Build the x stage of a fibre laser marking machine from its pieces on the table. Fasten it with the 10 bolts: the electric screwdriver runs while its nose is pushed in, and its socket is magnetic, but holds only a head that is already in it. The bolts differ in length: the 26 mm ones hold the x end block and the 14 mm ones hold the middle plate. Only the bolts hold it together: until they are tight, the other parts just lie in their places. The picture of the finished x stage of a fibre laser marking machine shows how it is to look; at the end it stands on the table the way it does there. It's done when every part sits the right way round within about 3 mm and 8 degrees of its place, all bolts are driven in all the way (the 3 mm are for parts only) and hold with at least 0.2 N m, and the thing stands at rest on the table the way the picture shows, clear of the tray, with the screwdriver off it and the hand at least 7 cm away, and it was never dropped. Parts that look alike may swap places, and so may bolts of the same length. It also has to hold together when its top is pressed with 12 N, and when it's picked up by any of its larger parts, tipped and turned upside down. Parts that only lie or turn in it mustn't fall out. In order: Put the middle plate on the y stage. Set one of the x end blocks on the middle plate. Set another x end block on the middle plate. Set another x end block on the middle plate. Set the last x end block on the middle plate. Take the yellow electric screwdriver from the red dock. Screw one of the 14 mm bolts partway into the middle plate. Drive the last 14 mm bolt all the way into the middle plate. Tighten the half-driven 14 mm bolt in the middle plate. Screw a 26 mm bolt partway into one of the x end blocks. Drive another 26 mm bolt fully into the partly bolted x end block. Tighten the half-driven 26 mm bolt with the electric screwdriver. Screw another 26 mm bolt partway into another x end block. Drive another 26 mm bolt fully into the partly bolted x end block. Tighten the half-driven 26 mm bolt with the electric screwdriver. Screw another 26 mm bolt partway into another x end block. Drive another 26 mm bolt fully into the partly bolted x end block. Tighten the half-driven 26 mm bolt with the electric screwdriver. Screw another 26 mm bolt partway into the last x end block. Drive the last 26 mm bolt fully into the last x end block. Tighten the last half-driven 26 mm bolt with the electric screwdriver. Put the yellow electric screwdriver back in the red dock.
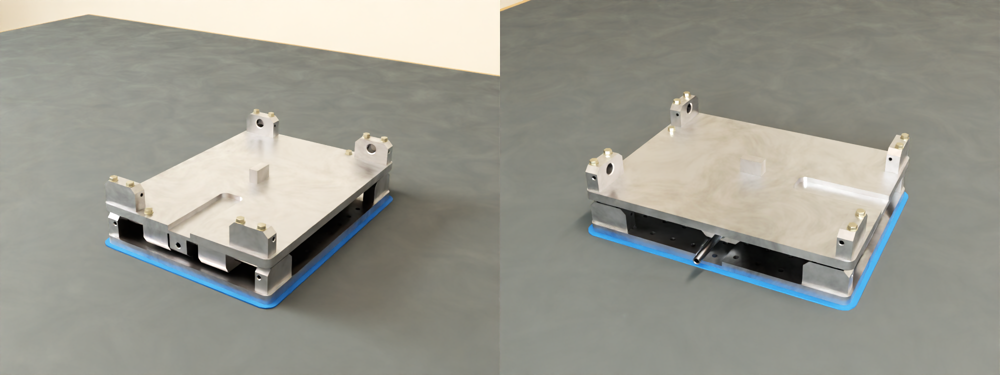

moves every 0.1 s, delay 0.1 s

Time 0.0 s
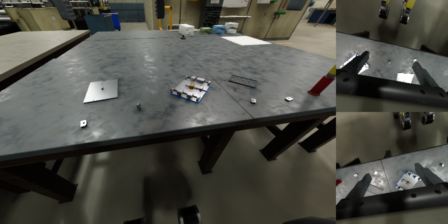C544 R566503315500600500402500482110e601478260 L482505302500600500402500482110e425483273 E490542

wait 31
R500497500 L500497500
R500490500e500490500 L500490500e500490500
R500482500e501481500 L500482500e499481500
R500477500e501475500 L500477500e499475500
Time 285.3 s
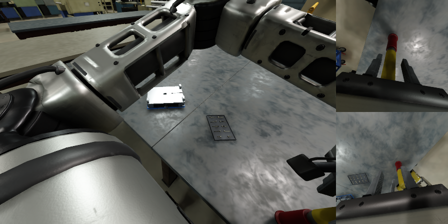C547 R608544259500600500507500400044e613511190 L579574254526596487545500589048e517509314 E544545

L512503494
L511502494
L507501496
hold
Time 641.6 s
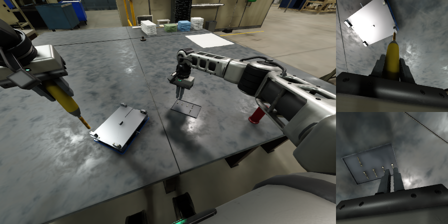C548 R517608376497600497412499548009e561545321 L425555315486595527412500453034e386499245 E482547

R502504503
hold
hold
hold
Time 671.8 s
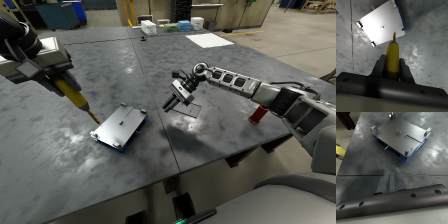C548 R499597344438572470448491585014e585555311 L426553318491595528412505453034e387499245 E482547

R525512532515485482497 L482505496498500505500
R526512532515485482500 L492503498
R526511533516486482500 L498500500500500501500
R526510533516486482500
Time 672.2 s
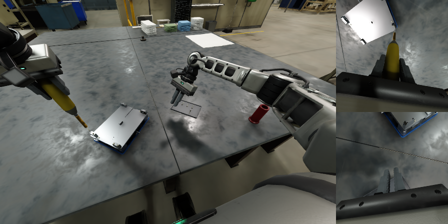C548 R510602358466591478428490569011e577550316 L421555317486595527412500453034e386500244 E482547

R525510533515486482500
R523510531514487483500
R521511527513488485500
R516513521510491489500
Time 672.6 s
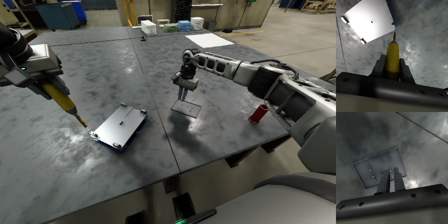C548 R521606372493600494414497551011e570546319 L421555317486595527412500453034e386500244 E482547

R510513514507494493500
R504508507504497496500
hold
hold
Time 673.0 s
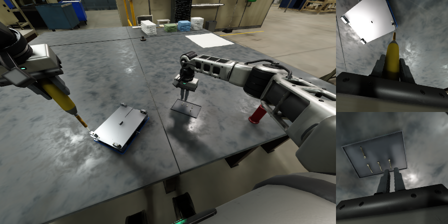C548 R523610376501600500411501546011e568546320 L421555317486595527412500453034e386500244 E482547

hold
R501500500
hold
R500500500
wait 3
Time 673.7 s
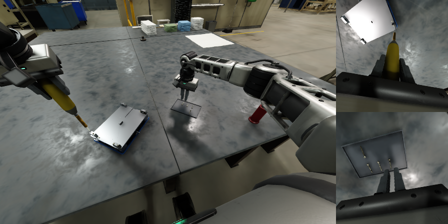C548 R523610376500600500411500546011e568546320 L421555317486595527412500453034e386500244 E482547

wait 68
R499502498 L501500498
R498507495500502501500 L502502496
R498509493500503501500 L502503496
R498508495 L501502498
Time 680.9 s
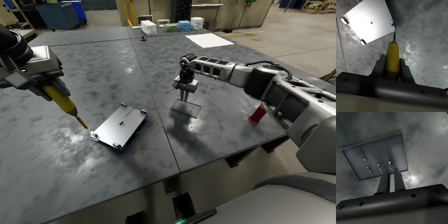C548 R523612374500600500412500548011e569548319 L421556316486595527412500453034e385500244 E482547

R499507497500501500500 L500502500
R499506497499501500500 L500502500
R499505498500501500500 L501501499
R500504499 L501501499
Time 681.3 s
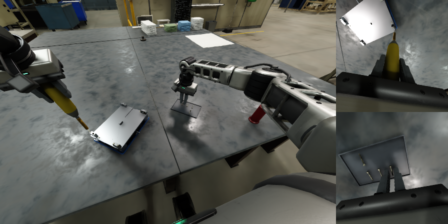C548 R522615373500600500413500550011e569549319 L422557316486595527412500453034e385500244 E482547

R500503500 L500501500
L500501500
hold
hold
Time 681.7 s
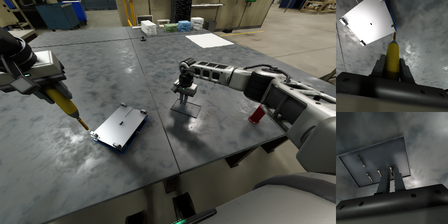C548 R522616373500600500413500550011e569549319 L422558316486595527412500453034e385501244 E482547

R500501500500500500488
hold
hold
hold
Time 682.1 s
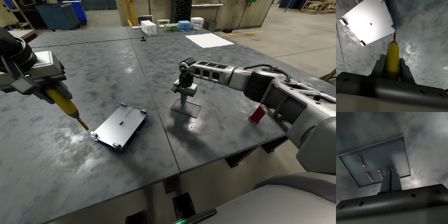C548 R522616373500600500413500550002e569549319 L422558316486595527412500453034e385501244 E482547

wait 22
R499498499499501501500 L500501500
R497490495497502502500 L500504500
R492483489494505504500 L500506500
R487483481489508507500 L500506499e501499500
R483487475486511509500 L500505499
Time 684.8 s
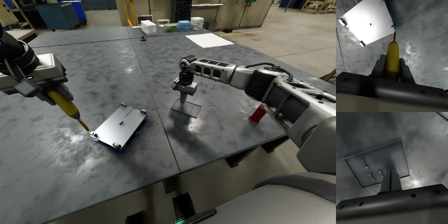C548 R519611369495600494416499555002e570548319 L421560316486595527412500453034e385501244 E482547

R479490472484513512500 L500503500
R477490470483514514500 L500502500
R476489469483515516500 L500501500
R474489468484515517500e518509491 L500501500
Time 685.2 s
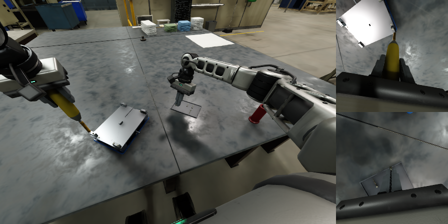C548 R510606357473593473429500570002e574551317 L421562316486595527412500453034e385501245 E482547

R474488469485515518500 L500500500
R474488470486515519500
R474489470488516519500
R474489472489515519500
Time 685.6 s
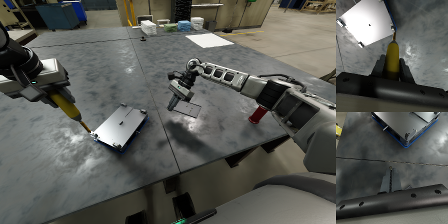C548 R499601343443574465447500585002e583557311 L421562316486595527412500453034e385501245 E482547

R475489474490514519500
R477492478492512517500
R479496482495509513500
R483499487497506509500
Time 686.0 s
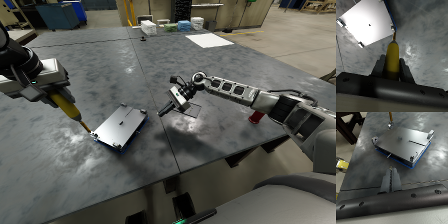C548 R488597333420552470465500594002e589564304 L421562316486595527412500453034e385501245 E482547

hold
hold
hold
R500501500
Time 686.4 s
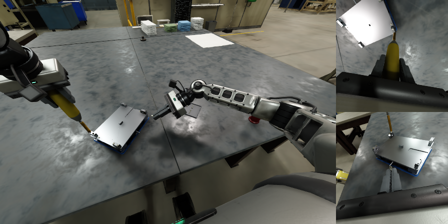C548 R485597330416547472469500595002e589565303 L421562316486595527412500453034e385501245 E482547

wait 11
L500501500
L500502500
L500504500
R500500500 L500505500
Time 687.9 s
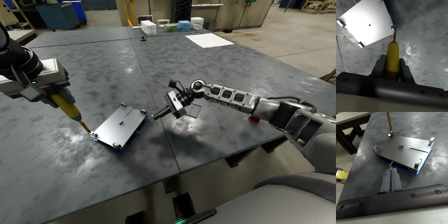C548 R485597330416547472469500595002e589565303 L421562316486595527412500453034e385502245 E482547

L500505500
hold
hold
hold
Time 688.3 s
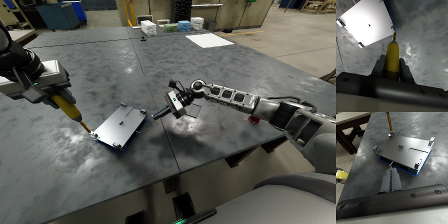C548 R485597330416547472469500595002e589565303 L421563316486595527412500453034e385502245 E482547

hold
hold
hold
hold
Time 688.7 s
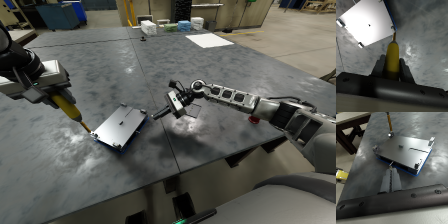C548 R485597330416547472469500595002e589565303 L421563316486595527412500453034e385502245 E482547

hold
hold
hold
L500504500
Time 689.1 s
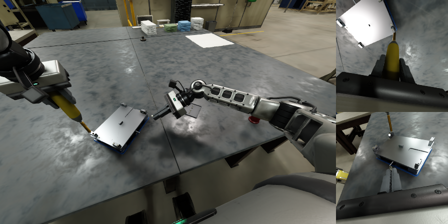C548 R485597330416547472469500595002e589565303 L421563316486595527412500453034e385502245 E482547

hold
hold
hold
hold
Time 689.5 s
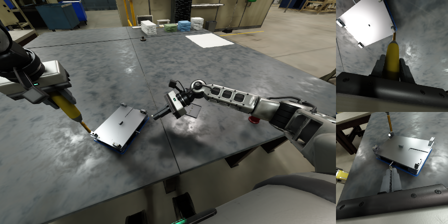C548 R485597330416547472469500595002e589565303 L421563316486595527412500453034e385502245 E482547

hold
hold
hold
hold
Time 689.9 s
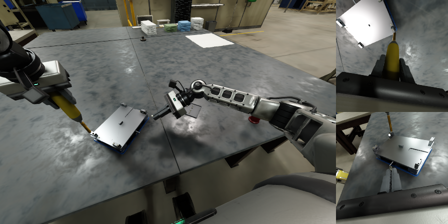C548 R485597330416547472469500595002e589565303 L421563316486595527412500453034e385502245 E482547

hold
hold
L500502500
L500499500
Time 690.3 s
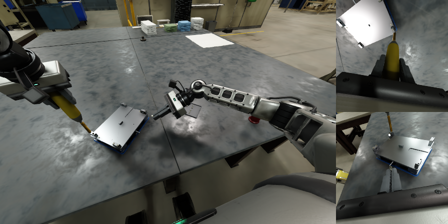C548 R485597330416547472469500595002e589565303 L421563316486595527412500453034e385502245 E482547

L500498500
hold
hold
hold
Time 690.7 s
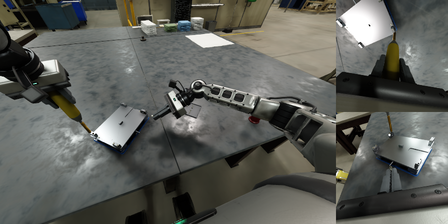C548 R485597330416547472469500595002e589565303 L421563316486595527412500453034e385502245 E482547

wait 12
L500501500
L500502500
L500504500
L500505500
hold
hold
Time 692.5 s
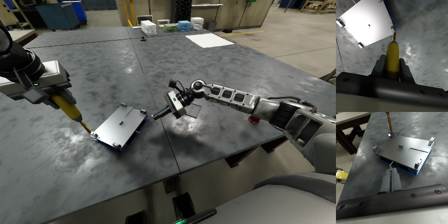C548 R485597330416547472469500595002e589565303 L421563316486595527412500453034e385502245 E482547

hold
L500504500
hold
hold
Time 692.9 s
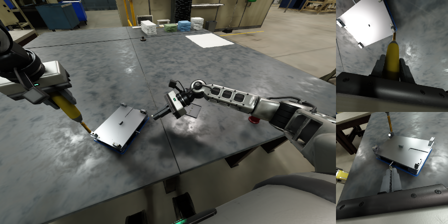C548 R485597330416547472469500595002e589565303 L421563316486595527412500453034e385502245 E482547

hold
hold
L500504500
hold
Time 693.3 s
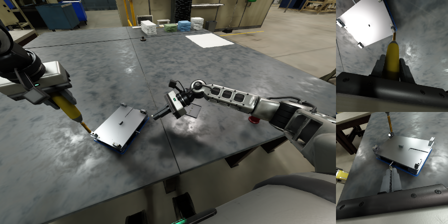C548 R485597330416547472469500595002e589565303 L421564316486595527412500453034e385502245 E482547

hold
hold
L500504500
hold
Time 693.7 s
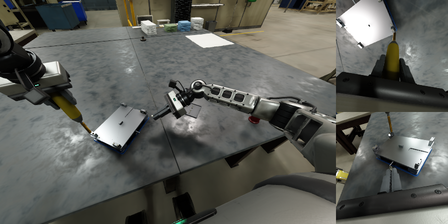C548 R485597330416547472469500595002e589565303 L421564316485595527412500453034e385502245 E482547

hold
hold
hold
L500504500
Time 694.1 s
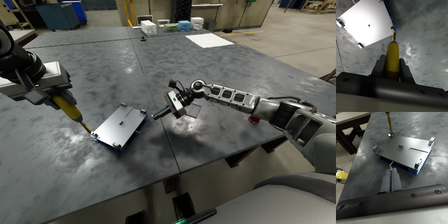C548 R485597330416547472469500595002e589565303 L421564316485595527412500453034e385502245 E482547

hold
hold
L500504500
hold
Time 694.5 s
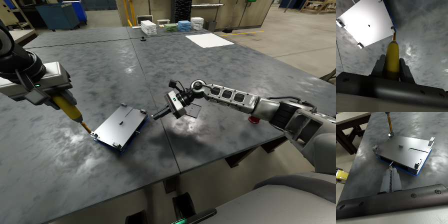C548 R485597330416547472469500595002e589565303 L421564316485595527412500453034e385502245 E482547

hold
L500504500
hold
hold
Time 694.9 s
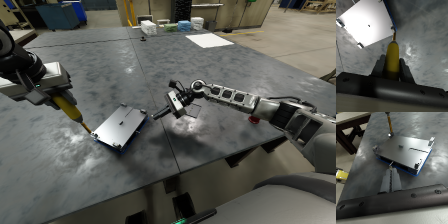C548 R485597330416547472469500595002e589565303 L421564316485595527412500453034e385502245 E482547

L500504500
hold
hold
L500504500
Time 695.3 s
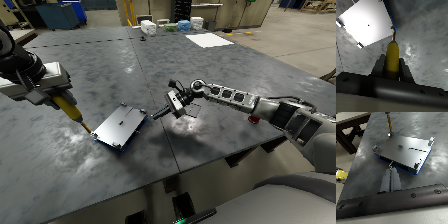C548 R485597330416547472469500595002e589565303 L421564316485595527412500453034e385502245 E482547

hold
hold
L500504500
hold
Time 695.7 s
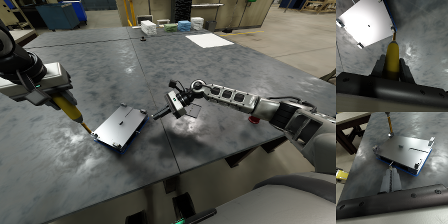C548 R485597330416547472469500595002e589565303 L421564316485595527412500453034e385502245 E482547

hold
hold
L500504500500501500500
hold
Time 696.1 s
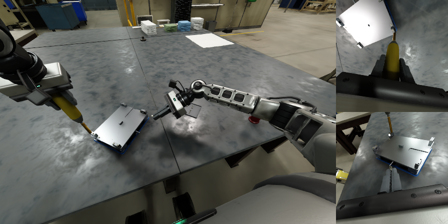C548 R485597330416547472469500595002e589565303 L421564316485595527412500452034e385502245 E482547

hold
hold
hold
hold
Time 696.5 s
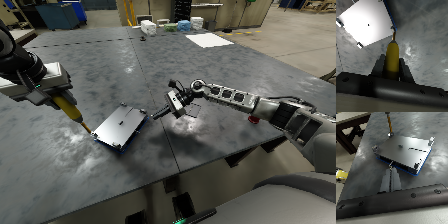C548 R485597330416547472469500595002e589565303 L421564316485595527412500452034e385502245 E482547

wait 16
L500502500
L500499500
L500495500
L501492500
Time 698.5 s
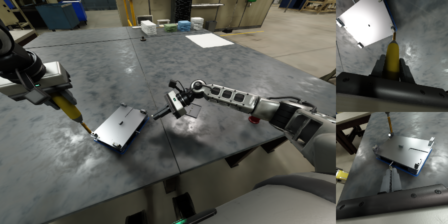C548 R485597330416547472469500595002e589565303 L421564316485595527412500452034e385502245 E482547

L501489500
L501489499
L501493499
L503496499
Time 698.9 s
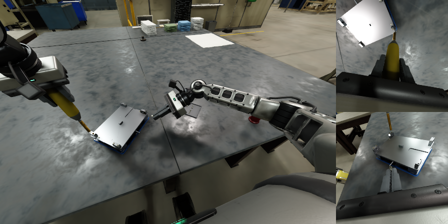C548 R485597330416547472469500595002e589565303 L422560316486595527412500453034e385501245 E482547

L506497498
L506499497
L506500497
L506500497
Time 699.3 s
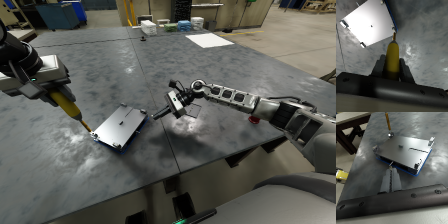C548 R485597330416547472469500595002e589565303 L424560315486595527412500452034e386500245 E482547

L505500498
L502499499
hold
hold
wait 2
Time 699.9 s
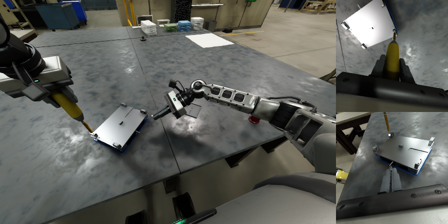C548 R485597330416547472469500595002e589565303 L425560314486595527412500453034e386500245 E482547

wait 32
L501500499
L501503499
L500504500
L500503500
L500502500
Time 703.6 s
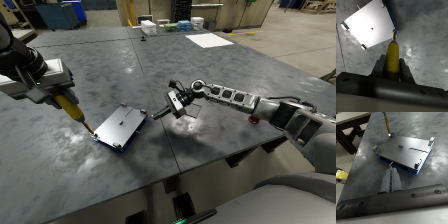C548 R485597330416547472469500595002e589565303 L425562314486595527412500453034e386501246 E482547

L500501499e501497500
L500500499
hold
hold
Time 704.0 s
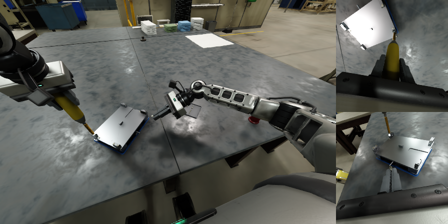C548 R485597330416547472469500595002e589565303 L425563314486595527412500452034e386501246 E482547

hold
hold
hold
hold
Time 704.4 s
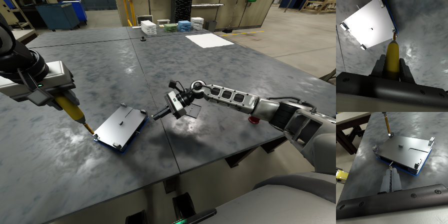C548 R485597330416547472469500595002e589565303 L425563314485595527412500453034e386501246 E482547

hold
hold
hold
hold
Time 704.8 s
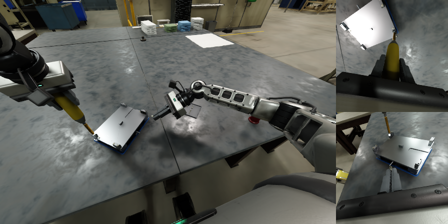C548 R485597330416547472469500595002e589565303 L425563314485595527412500453034e386501246 E482547

hold
hold
hold
hold
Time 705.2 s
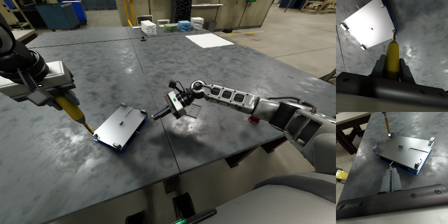C548 R485597330416547472469500595002e589565303 L425563314485595527412500453034e386501246 E482547

hold
L500501500
L500502500
L500504500
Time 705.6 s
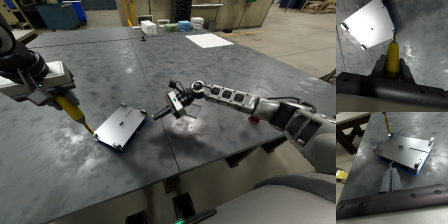C548 R485597330416547472469500595002e589565303 L425563314485595527412500452034e386501246 E482547

L500505500
hold
hold
L500502500
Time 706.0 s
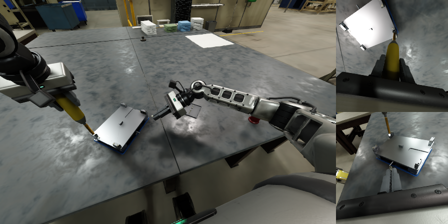C548 R485597330416547472469500595002e589565303 L425563314485595527412500453034e386501246 E482547

hold
L500501500
L500500500
L500500500
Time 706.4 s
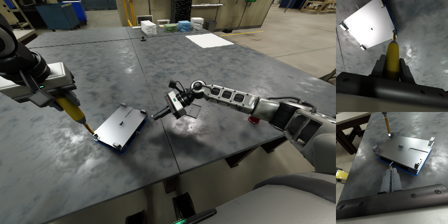C548 R485597330416547472469500595002e589565303 L425563314485595527412500452034e386501246 E482547

hold
hold
hold
hold
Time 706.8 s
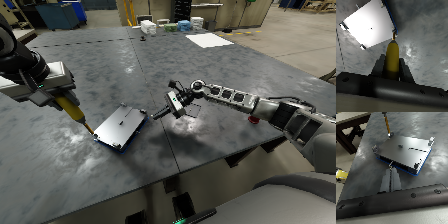C548 R485597330416547472469500595002e589565303 L425563314485595527412500452034e386501246 E482547

hold
hold
hold
hold
